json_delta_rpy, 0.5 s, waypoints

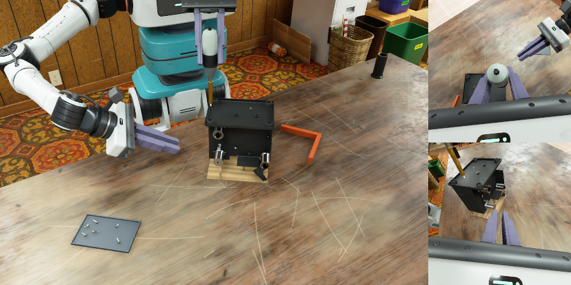R 505 -180 184, 3 82 -57, 95 -21 -25, 12. L 435 -53 358, 55 -20 -81, -34 -94 0, 37. Base. Camera 1245 -359 798, -73 28 -63, 37 93 -1

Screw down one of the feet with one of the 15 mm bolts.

{"right": {"position": {"x": 24.1, "y": -48.9, "z": -39.5}, "rotation": {"roll": -14.5, "pitch": 6.8, "yaw": -16.5}}, "left": {"position": {"x": -2.1, "y": 2.4, "z": -21.7}, "rotation": {"roll": 0.0, "pitch": 0.0, "yaw": -0.7}, "grip": 0.21}, "base": {"forward": 0.1, "left": 0.0, "turn_left": 0.0}}
